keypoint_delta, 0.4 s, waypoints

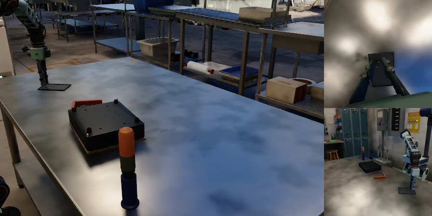R -632 490 1572, 1 100 0, -5 0 100, 28. Base. Camera 532, 0 38 92, 100 1 0

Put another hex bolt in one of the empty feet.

R499507501500500515501500485
